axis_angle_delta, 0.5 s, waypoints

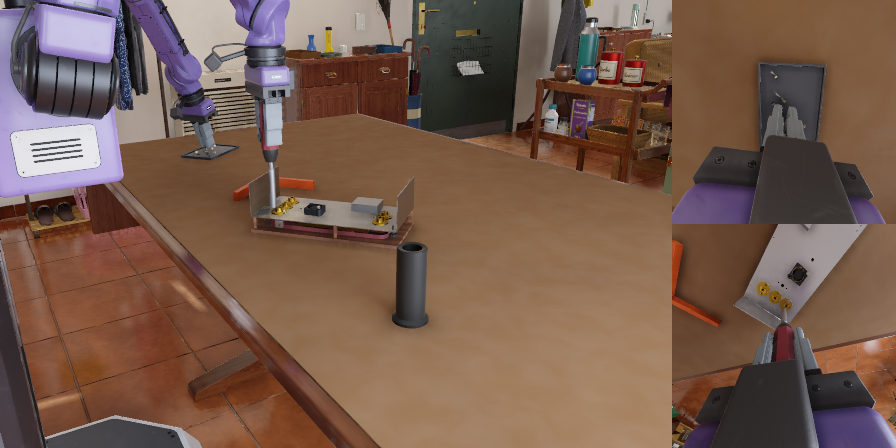R 391 -100 931, 0 1 -100, -5 -100 -1, 28. L 467 545 791, 26 16 -95, 52 -85 0, 8. Base. Camera -7 -1072 1155, 45 82 -35, 88 -48 -2

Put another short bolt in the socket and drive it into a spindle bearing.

right position: 0.0 0.2 0.0; rotation: -0.12 0.99 0.03 0.4; gripper: 0.0
left position: 0.0 0.0 0.0; gripper: 0.9
base: 0.0 0.0 0.0
